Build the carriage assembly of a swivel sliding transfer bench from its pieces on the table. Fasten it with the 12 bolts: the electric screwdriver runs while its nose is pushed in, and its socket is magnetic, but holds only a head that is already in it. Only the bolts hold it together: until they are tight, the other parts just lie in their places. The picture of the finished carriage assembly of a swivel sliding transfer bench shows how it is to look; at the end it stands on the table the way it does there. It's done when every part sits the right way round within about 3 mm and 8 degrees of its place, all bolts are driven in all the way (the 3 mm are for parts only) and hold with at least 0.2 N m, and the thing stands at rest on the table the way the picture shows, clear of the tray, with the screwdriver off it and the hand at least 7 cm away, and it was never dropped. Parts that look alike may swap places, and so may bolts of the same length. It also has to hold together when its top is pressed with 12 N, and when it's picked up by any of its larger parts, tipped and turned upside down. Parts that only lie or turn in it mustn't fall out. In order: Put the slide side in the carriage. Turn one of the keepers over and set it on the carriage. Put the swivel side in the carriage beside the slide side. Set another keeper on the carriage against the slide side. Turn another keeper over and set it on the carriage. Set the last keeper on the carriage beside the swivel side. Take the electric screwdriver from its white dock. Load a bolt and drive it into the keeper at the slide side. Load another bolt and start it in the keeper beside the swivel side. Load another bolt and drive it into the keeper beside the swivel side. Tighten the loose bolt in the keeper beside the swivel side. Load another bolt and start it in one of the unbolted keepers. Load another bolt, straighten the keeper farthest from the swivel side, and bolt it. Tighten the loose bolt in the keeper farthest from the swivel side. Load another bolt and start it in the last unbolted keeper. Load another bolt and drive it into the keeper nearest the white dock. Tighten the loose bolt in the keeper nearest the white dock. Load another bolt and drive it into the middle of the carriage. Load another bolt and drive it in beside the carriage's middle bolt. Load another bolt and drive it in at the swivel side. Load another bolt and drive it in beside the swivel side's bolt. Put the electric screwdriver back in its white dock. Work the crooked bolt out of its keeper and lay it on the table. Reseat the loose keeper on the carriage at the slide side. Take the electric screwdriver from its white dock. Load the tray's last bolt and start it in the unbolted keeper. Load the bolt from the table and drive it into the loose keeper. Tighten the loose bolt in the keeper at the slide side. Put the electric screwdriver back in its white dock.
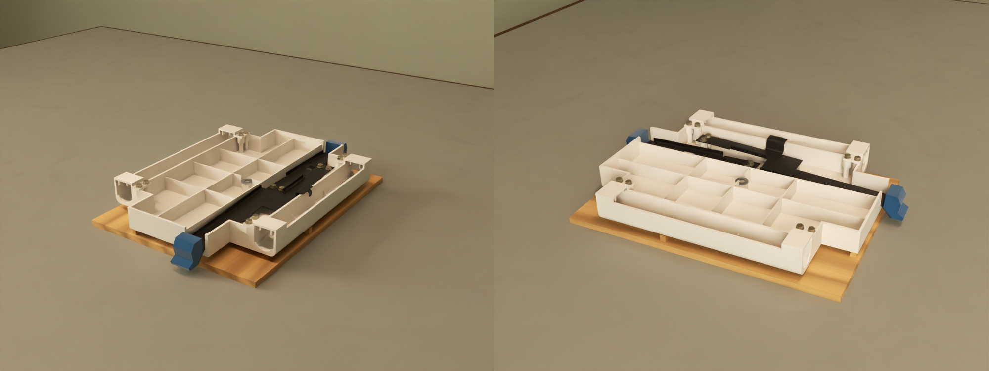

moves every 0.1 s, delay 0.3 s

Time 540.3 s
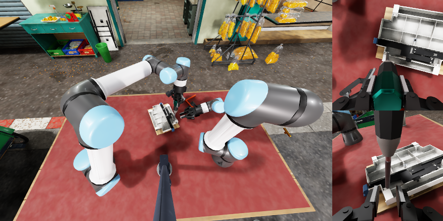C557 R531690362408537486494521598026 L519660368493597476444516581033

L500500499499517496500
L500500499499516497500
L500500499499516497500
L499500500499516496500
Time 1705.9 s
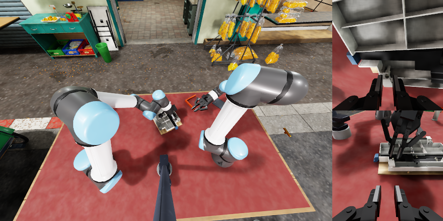C557 R558689376422547459454500589020 L519700362542590495472518594011

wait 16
L501500500
L501501500
L501502500501500500500
L501502500
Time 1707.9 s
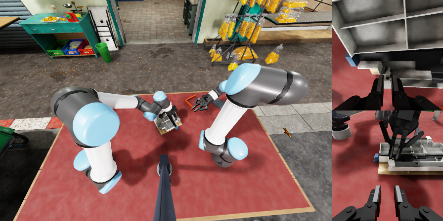C557 R558689376422547459454500589020 L520701362541591496472516595011

L501501500
hold
hold
hold
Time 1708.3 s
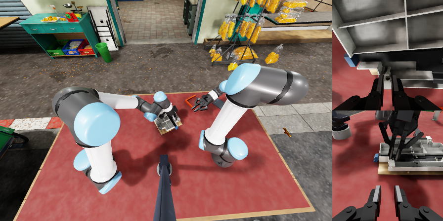C557 R558689376422547459454500589020 L520702362541591497472515595011

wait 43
L500500500500500501497
hold
hold
hold
L500500500500500500493
hold
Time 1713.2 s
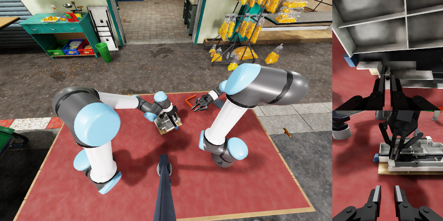C557 R558689376422547459454500589020 L520702362541591497472515595007

hold
hold
hold
hold
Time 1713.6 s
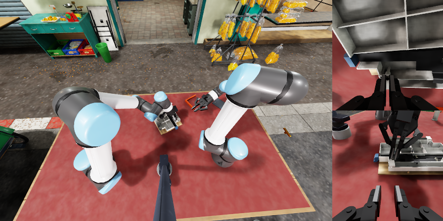C557 R558689376422547459454500589020 L520702362540591497472515595004

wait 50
L500499500
hold
hold
L500498500
hold
hold
hold
hold
hold
hold
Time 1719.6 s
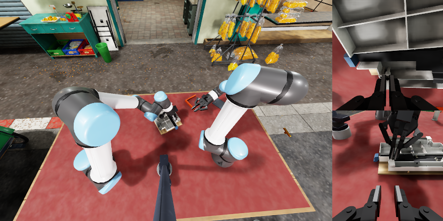C557 R558689376422547459454500589020 L520701362540591497472515595004

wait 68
L500500500
hold
L500500500
L500500500
hold
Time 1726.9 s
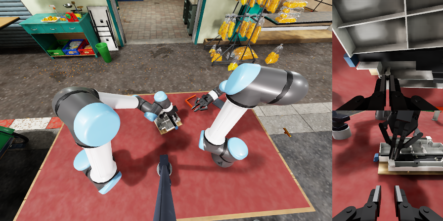C557 R558689376422547459454500589020 L520701362540591497472515595004

L501501500
hold
L501502500
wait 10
L501502500499497499500
L501502500497493500500
L501502500496491500500
L501502500497492500500
L500502500498494500500
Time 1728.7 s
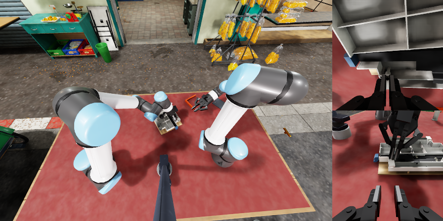C557 R558689376422547459454500589020 L520702362541591497470516594004

L501505499498497500500
hold
hold
hold
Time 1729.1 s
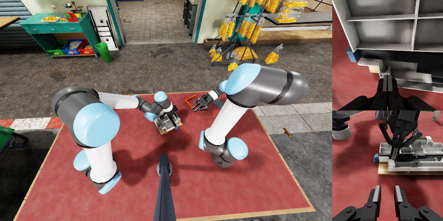C557 R558689376422547459454500589020 L520701362541591498460520590000

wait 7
L501503500499497500500
L500503500497494500500
L500503500496492500500
L500503500496492500500
L501503499497494500500
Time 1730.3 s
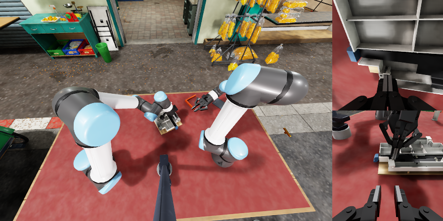C557 R558689376422547459454500589020 L520701363541591498458521588000

hold
hold
hold
L500503499
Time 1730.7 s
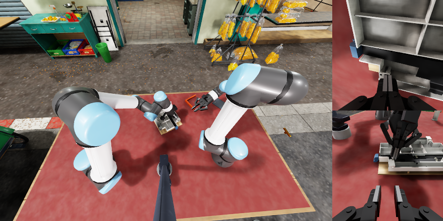C557 R558689376422547459454500589020 L520701363541591497449525582000

hold
hold
L500503499500500501500
hold
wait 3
